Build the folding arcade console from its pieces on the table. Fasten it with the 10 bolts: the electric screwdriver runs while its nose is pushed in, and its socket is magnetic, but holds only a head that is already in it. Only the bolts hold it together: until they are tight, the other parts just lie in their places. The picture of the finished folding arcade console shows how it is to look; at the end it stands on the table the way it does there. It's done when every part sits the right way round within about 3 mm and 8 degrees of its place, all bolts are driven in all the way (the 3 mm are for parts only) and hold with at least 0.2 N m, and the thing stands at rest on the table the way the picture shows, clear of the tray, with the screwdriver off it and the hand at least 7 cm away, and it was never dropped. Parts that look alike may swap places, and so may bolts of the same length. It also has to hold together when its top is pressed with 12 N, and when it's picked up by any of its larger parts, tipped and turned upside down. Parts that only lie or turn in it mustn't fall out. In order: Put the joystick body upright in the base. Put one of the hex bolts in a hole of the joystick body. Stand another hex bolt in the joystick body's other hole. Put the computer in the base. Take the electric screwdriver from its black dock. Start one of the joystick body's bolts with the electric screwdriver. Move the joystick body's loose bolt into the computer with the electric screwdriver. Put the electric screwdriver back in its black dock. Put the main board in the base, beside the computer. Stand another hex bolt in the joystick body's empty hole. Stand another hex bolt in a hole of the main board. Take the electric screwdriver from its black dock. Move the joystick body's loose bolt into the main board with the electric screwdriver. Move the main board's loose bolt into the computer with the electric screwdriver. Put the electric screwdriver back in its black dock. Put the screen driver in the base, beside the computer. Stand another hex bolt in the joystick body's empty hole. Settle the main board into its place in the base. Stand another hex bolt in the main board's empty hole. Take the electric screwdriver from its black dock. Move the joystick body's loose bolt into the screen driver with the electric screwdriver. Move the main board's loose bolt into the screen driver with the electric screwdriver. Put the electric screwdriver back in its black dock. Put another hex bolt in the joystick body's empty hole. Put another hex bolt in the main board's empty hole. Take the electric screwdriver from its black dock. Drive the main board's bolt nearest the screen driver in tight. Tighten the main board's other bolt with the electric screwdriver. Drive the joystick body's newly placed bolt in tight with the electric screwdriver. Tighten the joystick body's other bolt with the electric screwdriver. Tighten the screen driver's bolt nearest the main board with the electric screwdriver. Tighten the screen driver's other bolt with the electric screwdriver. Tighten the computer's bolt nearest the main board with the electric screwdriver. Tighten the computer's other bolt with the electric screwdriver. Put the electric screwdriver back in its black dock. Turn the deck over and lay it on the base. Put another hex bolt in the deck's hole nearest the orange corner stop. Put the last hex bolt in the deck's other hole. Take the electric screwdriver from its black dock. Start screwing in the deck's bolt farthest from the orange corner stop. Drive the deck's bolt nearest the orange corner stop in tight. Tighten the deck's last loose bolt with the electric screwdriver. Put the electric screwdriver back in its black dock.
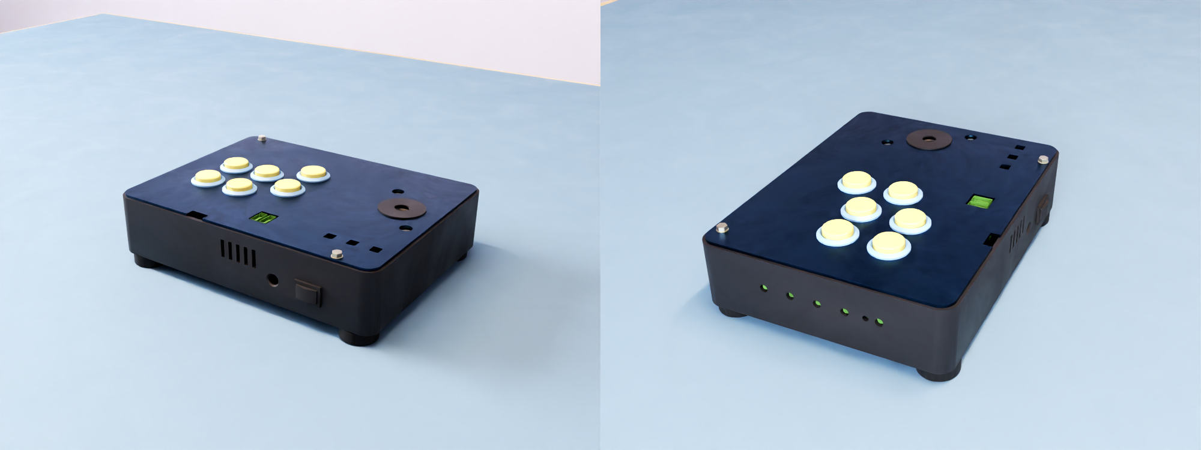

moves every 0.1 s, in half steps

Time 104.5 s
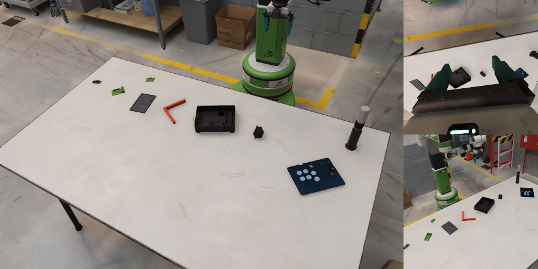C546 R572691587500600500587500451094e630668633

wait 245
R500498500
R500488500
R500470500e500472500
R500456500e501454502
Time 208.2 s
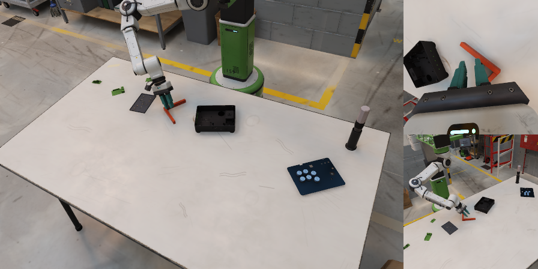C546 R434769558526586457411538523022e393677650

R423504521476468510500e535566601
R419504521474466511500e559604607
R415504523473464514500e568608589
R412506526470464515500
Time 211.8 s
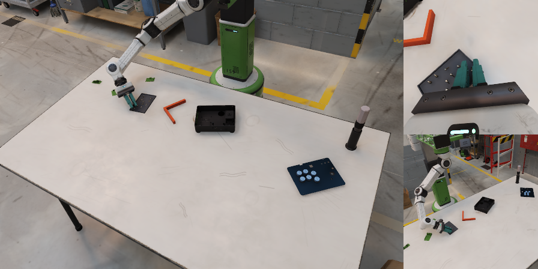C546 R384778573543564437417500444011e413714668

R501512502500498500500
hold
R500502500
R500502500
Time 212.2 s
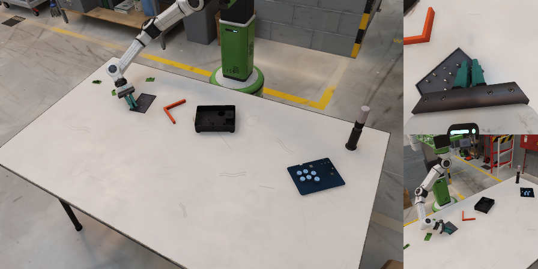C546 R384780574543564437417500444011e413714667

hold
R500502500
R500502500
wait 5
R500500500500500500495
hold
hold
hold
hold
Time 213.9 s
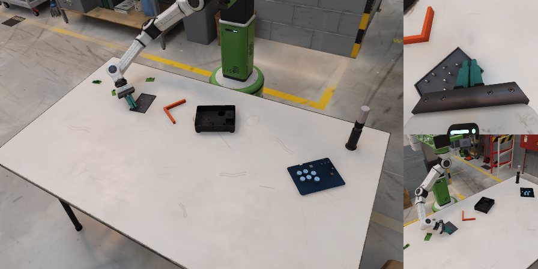C546 R384780574543564437417500444006e413715666

hold
R500500500500500500500
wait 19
R504490498
R508476498504502498500
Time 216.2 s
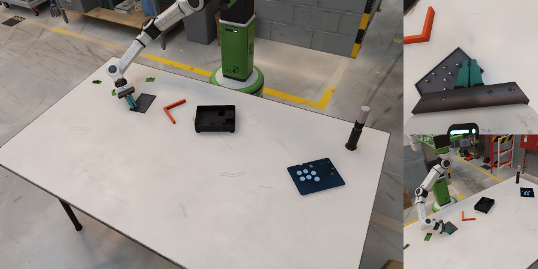C546 R384779574544564437418500443006e413714667

R522468495510508493500
R546472488518514486500
R570478483526522480500
R586486479532528475500
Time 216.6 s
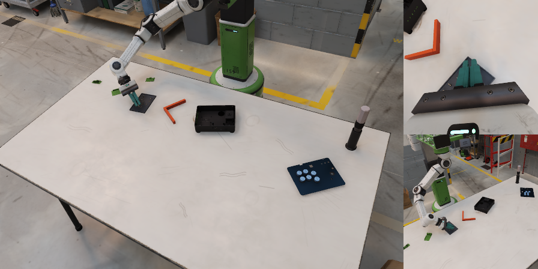C546 R393774571543568441413514453006e412710672

R594488477536532473500
R597490475539534471500
R600488476539536471500
R603484477540538473500
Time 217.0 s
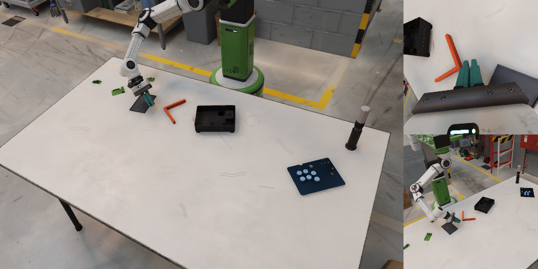C546 R414772566544574450411542483006e407702671

R604482479539538476500
R605486478540538477500
R605488478540540477500
R605488478541542479500e462450412
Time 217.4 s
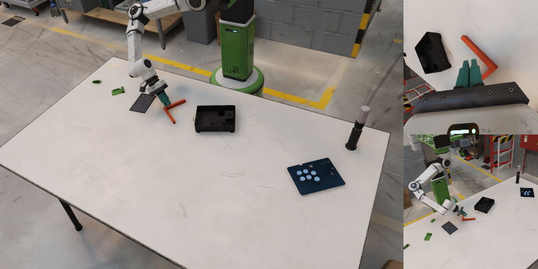C546 R437769561545580460420556522006e398689660

R604490479542542481500
R605492478540542482500
R606490480541542484500
R605488482542544485500
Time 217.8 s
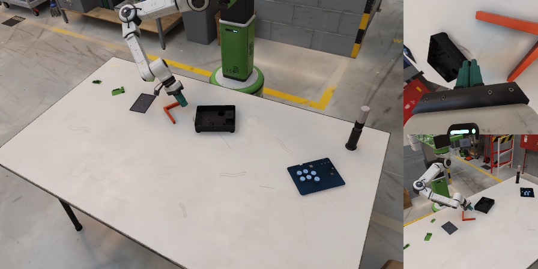C546 R459767557545585471440552561006e393680635

R603490482540544486500e510490383
R601490478541544488500
R600490476540544491500
R600490476541546493500
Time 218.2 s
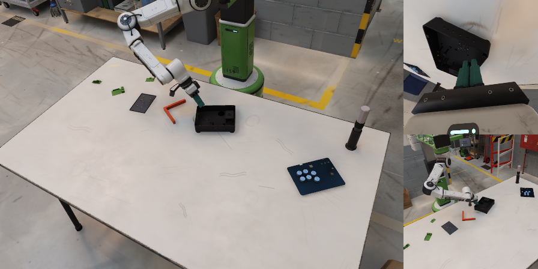C546 R481765552545588483468533589006e397680610

R596486478539544494500
R589486482536540495500
R579488487529534496500
R566492489523528497500
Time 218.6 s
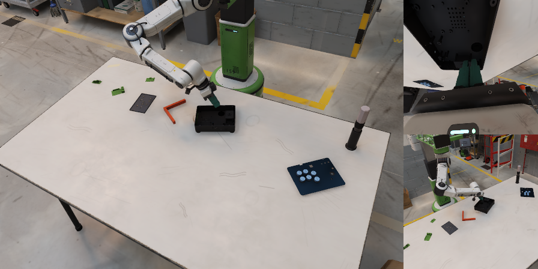C546 R500762548544589493497509600006e406683590

R547502492517520498500
R524512494511512499500
R508512498
R503506501
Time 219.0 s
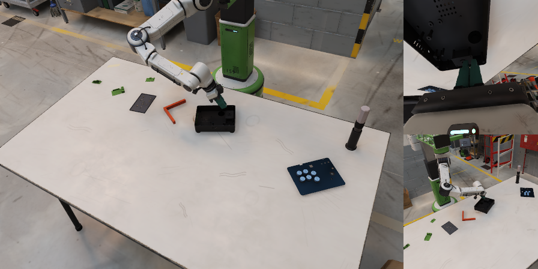C546 R507764547545590497507500600006e411686585

hold
hold
hold
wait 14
R500506500
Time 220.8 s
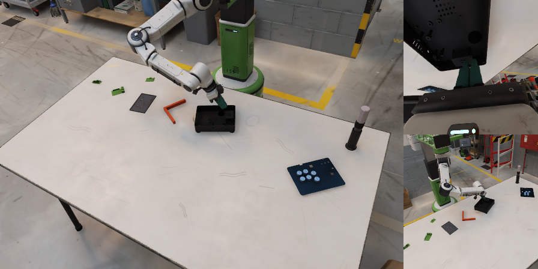C546 R507764547545589497507500600006e411686585

R500520500
R500528500
R501526502
R501518502
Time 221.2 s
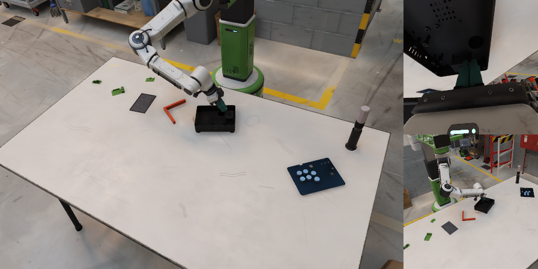C546 R507769547545589497507500600006e412689585

R500510500
hold
R500502500
hold
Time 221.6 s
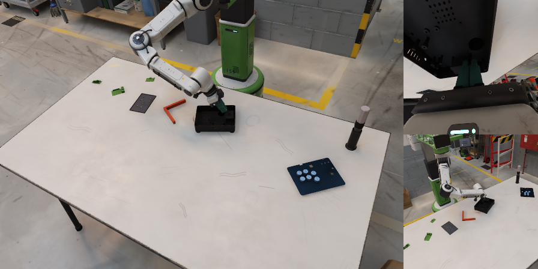C546 R507771547545589497507500600006e412690585

R500502500
hold
R500502500
hold
R500502500
hold
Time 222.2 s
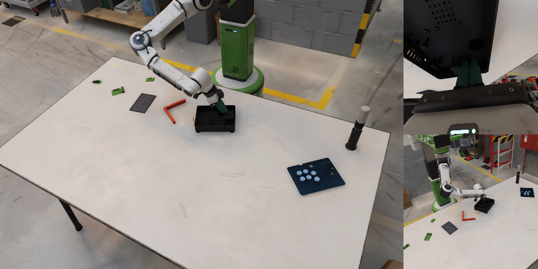C546 R507771547545589497507500600006e412690585

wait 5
R498500501
R498498501
R500496500
R503494501
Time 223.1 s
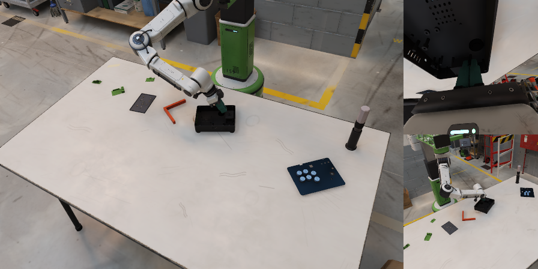C546 R507771547545589497507500600006e412690585

hold
R500500500
R498502501
hold
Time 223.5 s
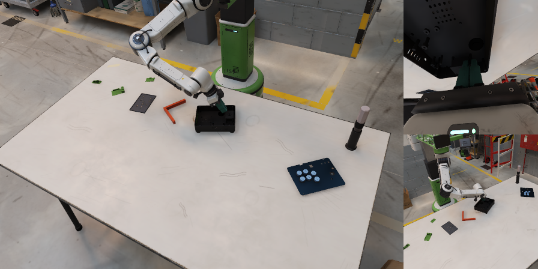C546 R507771547545589497507500600006e412690585

R501502502
hold
R500502500
R500502500
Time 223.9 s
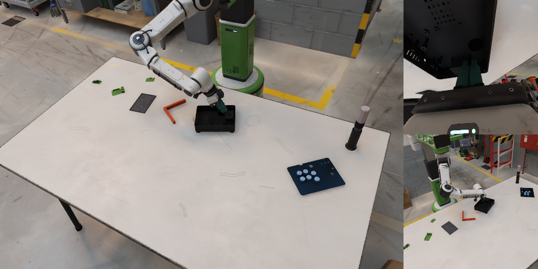C546 R507771547545589497507500600006e412690585

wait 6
R500500500
hold
hold
R500500500500500500504
hold
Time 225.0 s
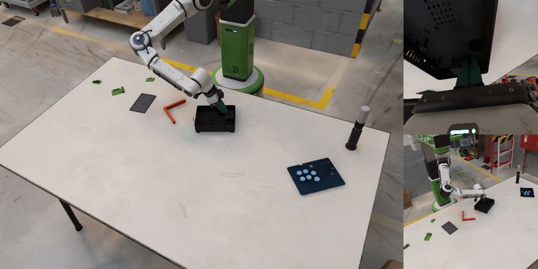C546 R507771547545589497507500600006e412691585

hold
hold
hold
hold
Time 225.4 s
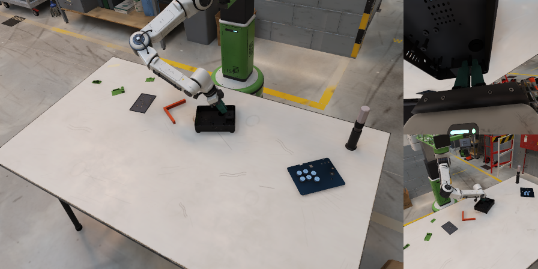C546 R507772547545589497507500600010e412691585

hold
hold
hold
hold
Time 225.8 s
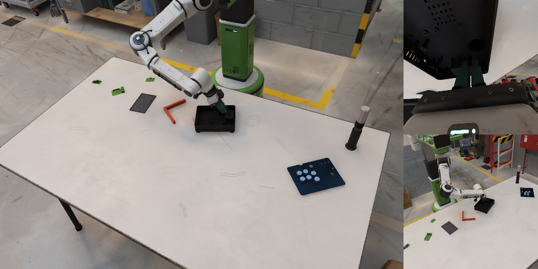C546 R507772547545589497507500600010e412691585

hold
hold
hold
hold
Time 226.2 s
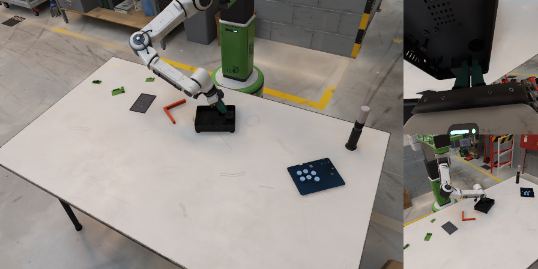C546 R507772547545589497507500600010e412691585

hold
hold
hold
hold
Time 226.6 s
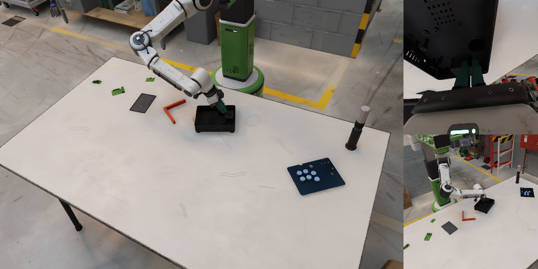C546 R507772547545589497507500600010e412691585

hold
hold
hold
hold
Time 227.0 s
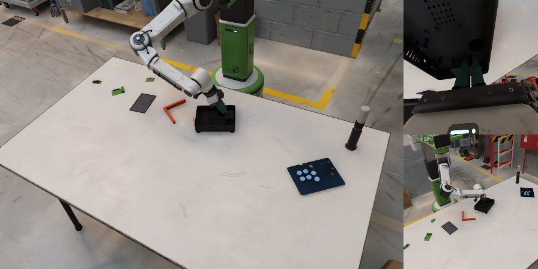C546 R507772547545589497507500600010e412691585

hold
hold
hold
hold
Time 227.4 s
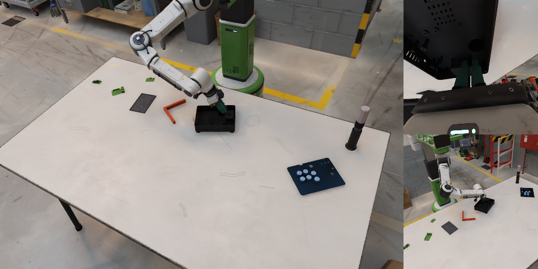C546 R507772547545589497507500600010e412691585

hold
hold
hold
hold
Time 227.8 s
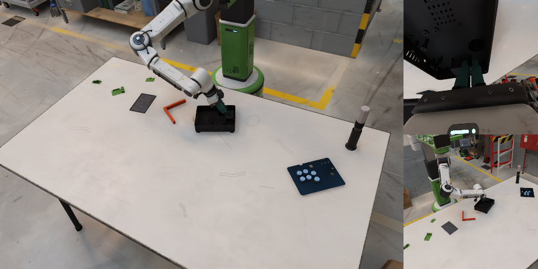C546 R507772547545589497507500600010e412691585

hold
hold
hold
hold
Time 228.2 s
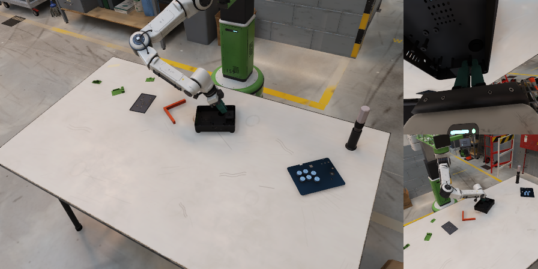C546 R507772547545589497507500600010e412691585

hold
hold
hold
hold
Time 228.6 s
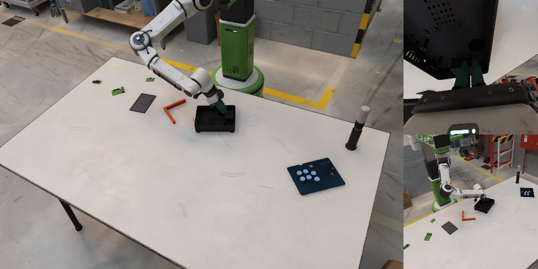C546 R507772547545589497507500600010e412691585

hold
hold
hold
hold
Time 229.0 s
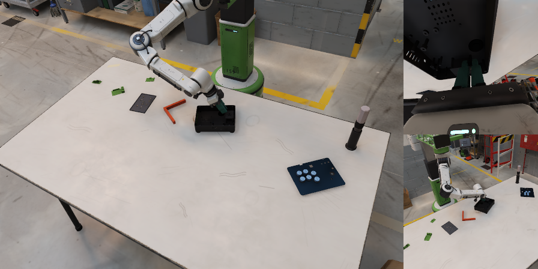C546 R507772547545589497507500600010e412691585

hold
hold
hold
hold
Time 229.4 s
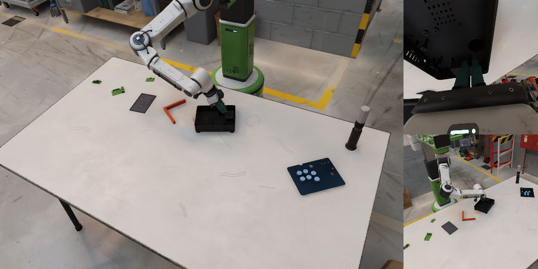C546 R507772547545589497507500600010e412691585

hold
hold
hold
hold
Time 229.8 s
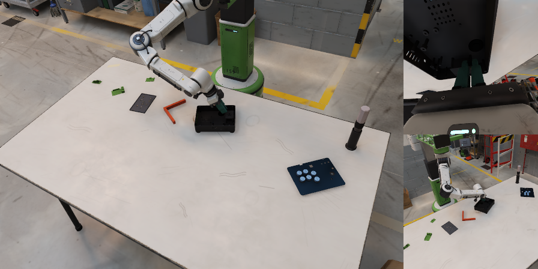C546 R507772547545589497507500600010e412691585

hold
hold
hold
hold
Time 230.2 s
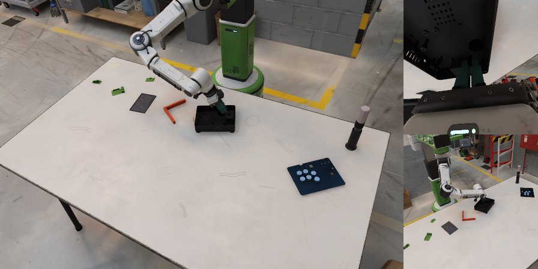C546 R507772547545589497507500600010e412691585

hold
hold
hold
hold
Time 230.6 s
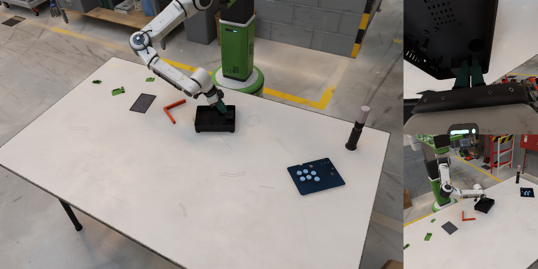C546 R507772547545589497507500600010e412691585

hold
hold
hold
hold
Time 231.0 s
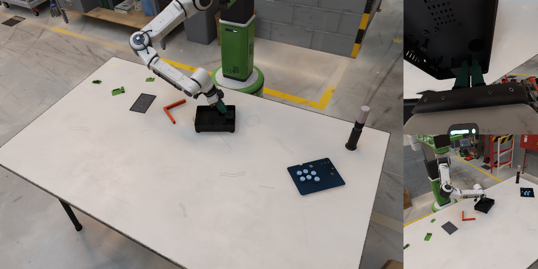C546 R507772547545589497507500600010e412691585

hold
hold
hold
hold
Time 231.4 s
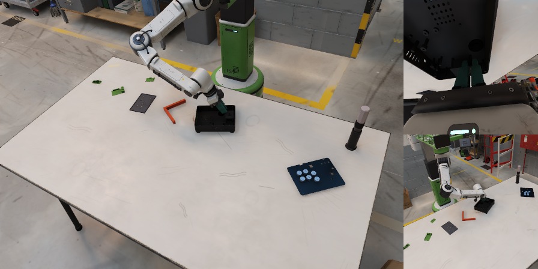C546 R507772547545589497507500600010e412691585

hold
hold
hold
hold
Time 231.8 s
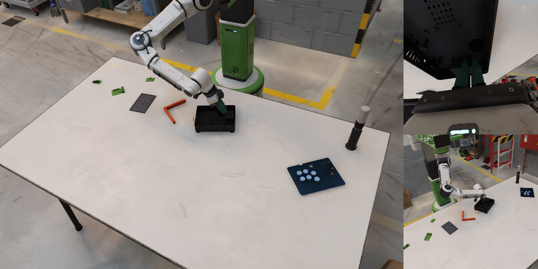C546 R507772547545589497507500600010e412691585

hold
hold
hold
hold
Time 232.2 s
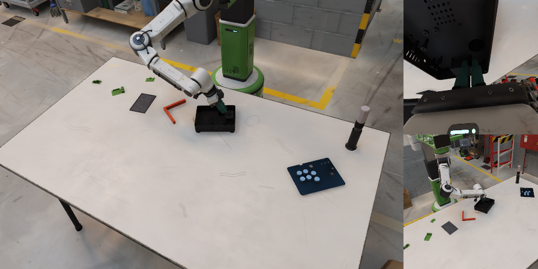C546 R507772547545589497507500600010e412691585

hold
hold
hold
hold
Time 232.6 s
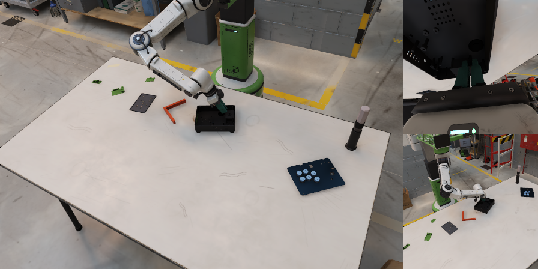C546 R507772547545589497507500600010e412691585

hold
hold
hold
hold
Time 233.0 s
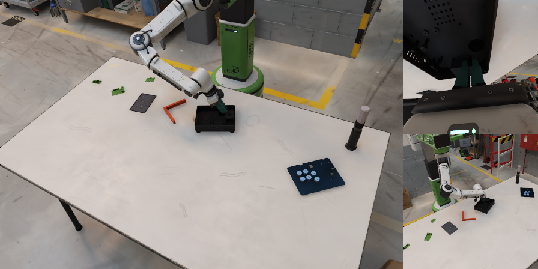C546 R507772547545589497507500600010e412691585

hold
hold
hold
hold
